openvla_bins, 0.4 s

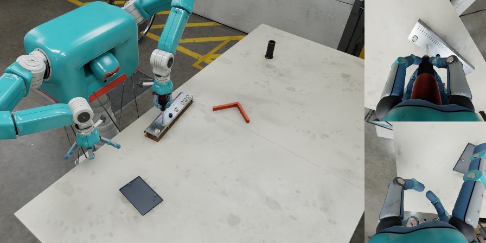R -328 118 1240, 0 71 70, 26 68 -69, 9, tips 0 -11 111, 96 0 109, 0 11 111, -92 0 112. L -80 -73 1404, -2 73 68, -78 -44 45, 22, tips 0 19 121, 17 0 122, 0 -17 121, -18 0 121. Base. Camera 1091, 0 -71 -70

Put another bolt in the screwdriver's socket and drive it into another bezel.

128 128 128 128 128 128 19 128 128 128 128 128 128 128 128 128 128 128 128 128 130 130 128 128 128 15 128 128 128 128 128 128 128 128 128 128 128 128 128 128 128
